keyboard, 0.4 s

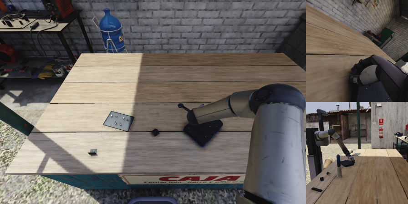R 252 620 440, 0 94 34, 81 -20 55, 5, tips 13 29 105, 20 49 106, 4 44 103, -9 34 56. Base. Head 0 50. Camera 637, 0 77 64, 100 0 0

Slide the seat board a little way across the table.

> r43 w7 z12 thumb 0 -6 0 index 0 6 0 middle 1 15 5
